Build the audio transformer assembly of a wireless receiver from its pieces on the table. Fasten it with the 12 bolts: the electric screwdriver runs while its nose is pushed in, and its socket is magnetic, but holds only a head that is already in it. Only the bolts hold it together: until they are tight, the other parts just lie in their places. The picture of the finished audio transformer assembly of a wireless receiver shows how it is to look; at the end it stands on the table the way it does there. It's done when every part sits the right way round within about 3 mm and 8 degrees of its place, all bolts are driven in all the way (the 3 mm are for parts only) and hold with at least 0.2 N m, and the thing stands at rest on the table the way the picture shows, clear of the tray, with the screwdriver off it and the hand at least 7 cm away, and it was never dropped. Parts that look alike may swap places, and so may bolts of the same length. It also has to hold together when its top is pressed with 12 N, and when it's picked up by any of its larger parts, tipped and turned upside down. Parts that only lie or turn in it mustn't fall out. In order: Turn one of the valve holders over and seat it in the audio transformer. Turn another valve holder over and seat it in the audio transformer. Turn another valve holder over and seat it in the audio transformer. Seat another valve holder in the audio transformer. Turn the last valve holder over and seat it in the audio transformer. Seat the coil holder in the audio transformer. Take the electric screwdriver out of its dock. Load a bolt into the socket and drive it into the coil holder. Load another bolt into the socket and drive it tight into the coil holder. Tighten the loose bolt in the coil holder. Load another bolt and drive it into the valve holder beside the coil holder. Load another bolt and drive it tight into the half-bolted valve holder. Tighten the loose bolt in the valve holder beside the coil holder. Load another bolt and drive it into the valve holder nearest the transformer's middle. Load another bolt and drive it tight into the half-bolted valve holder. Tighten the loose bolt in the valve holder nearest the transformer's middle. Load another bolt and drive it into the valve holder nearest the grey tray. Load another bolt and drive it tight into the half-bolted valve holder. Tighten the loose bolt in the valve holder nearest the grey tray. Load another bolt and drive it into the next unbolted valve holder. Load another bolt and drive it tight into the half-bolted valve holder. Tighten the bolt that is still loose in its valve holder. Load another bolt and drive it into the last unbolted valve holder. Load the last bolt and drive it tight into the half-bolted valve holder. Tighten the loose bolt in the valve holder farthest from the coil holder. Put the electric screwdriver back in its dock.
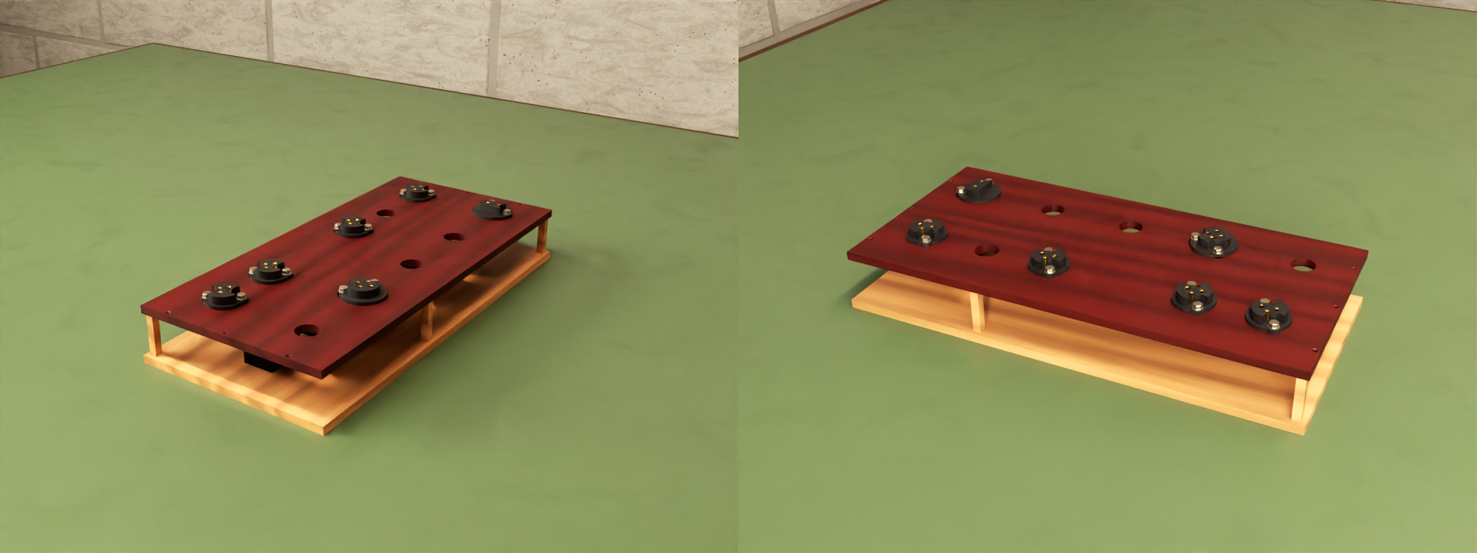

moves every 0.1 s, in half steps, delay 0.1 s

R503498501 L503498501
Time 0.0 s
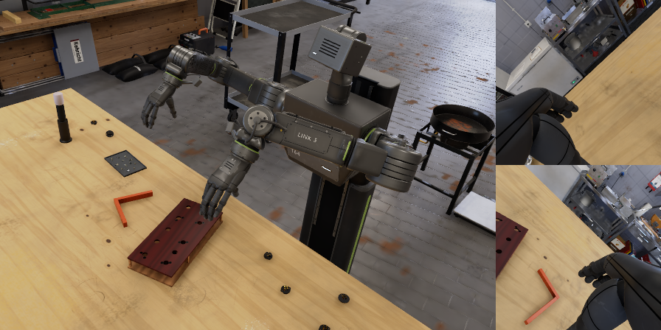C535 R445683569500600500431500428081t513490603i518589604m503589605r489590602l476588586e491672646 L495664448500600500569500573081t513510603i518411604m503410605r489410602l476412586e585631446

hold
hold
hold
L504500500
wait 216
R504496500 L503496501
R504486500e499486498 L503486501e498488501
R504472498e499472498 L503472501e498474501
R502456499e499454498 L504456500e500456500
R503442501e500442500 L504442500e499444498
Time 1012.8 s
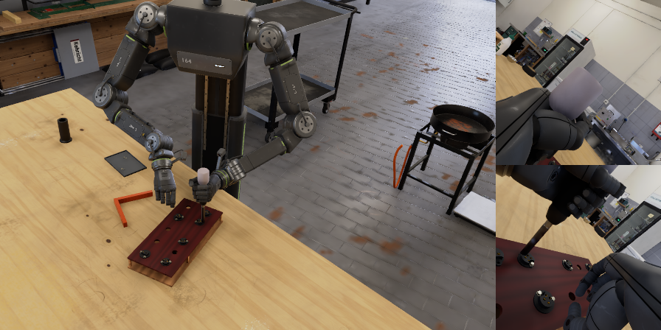C535 R456736527507597475528474407003t514528591i516550592m506537562r492533555l482533550e394690613 L469710518405495471470514594000t529445585i517469559m505471559r492474556l482475553e559694595

hold
Lr500491488l500492484
Lt499497498
hold
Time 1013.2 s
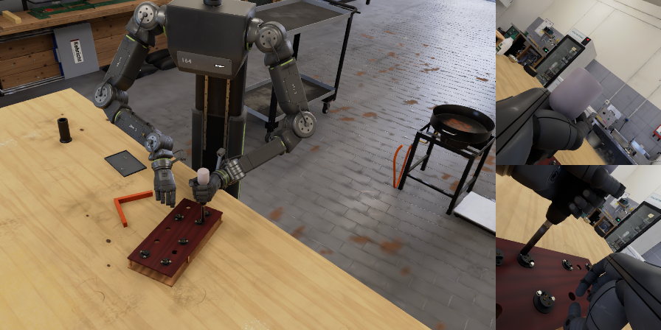C535 R456736527507597475528474407003t514528591i516550592m506537562r492533555l482533550e394690613 L469710518405496470470514594000t529445585i517469559m505471559r493474556l482475553e559694595

Lr499491488
hold
hold
hold
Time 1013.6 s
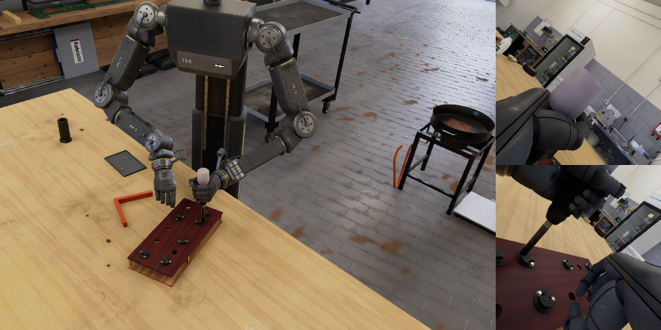C535 R456736527507597475528474407003t514528591i516550592m506537562r492533555l482533550e394690613 L469710518404496471471514595000t529445585i517469559m505471559r493474555l482475553e559694595

hold
hold
Lr498491488
hold
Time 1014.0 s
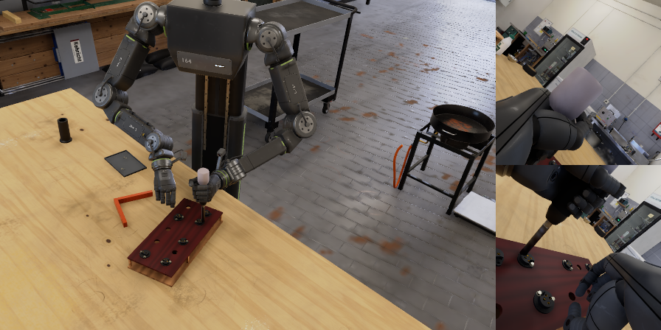C535 R456736527507597475528474407003t514528591i516550592m506537562r492533555l482533550e394690613 L469710518404495471471514595000t529445585i517469559m505471559r493474555l482475553e559694595

hold
hold
hold
hold
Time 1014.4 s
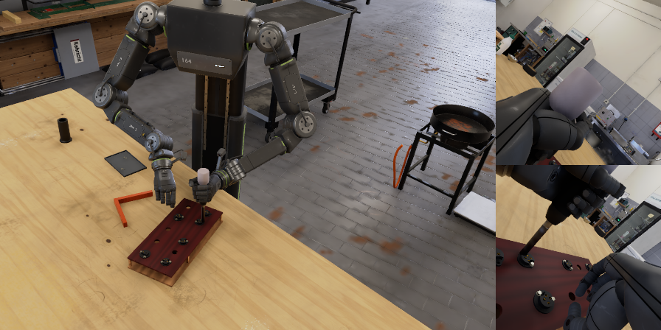C535 R456736527507597475528474407003t514528591i516550592m506537562r492533555l482533550e394690613 L469710518404495471471514595000t529445585i517469559m505471559r492474555l482475553e559694595

hold
Lm500492489
Lt498497499
Li501492487
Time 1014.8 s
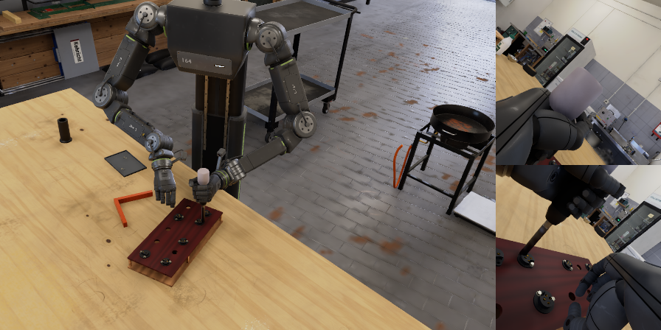C535 R456736527507597475528474407003t514528591i516550592m506537562r492533555l482533550e394690613 L469710518404495471471514595000t529445585i517469559m505471559r492474555l482475553e559694595

Lr499491488
hold
L501504502
L501506502t498496497
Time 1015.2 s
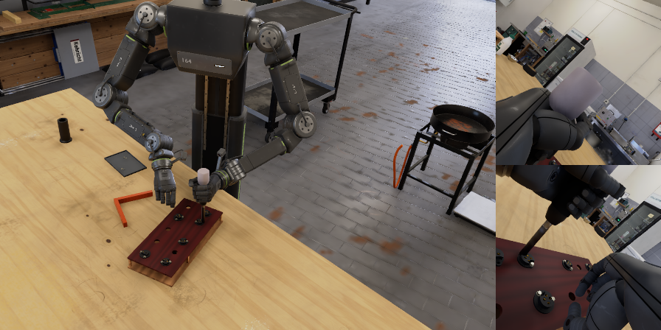C535 R456736527507597475528474407003t514528591i516550592m506537562r492533555l482533550e394690613 L469710518404495471471514595000t529446586i517469559m505471558r492474555l482475553e559694595

L499508503
hold
L497506504
Lm499492490
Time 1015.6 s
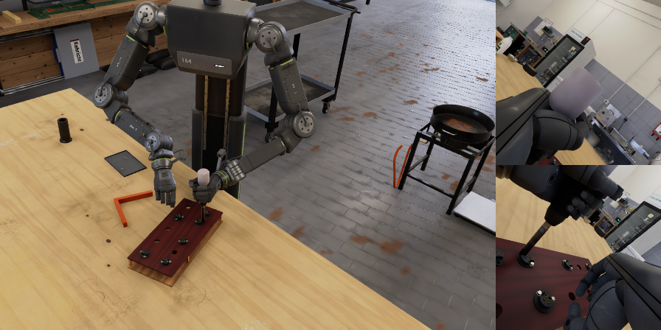C535 R456736527507597475528474407003t514528591i516550592m506537562r492533555l482533550e394690613 L469710518404495471471514595000t529445586i517469559m505471558r492474555l482475553e559694595

hold
hold
hold
Lt499496497
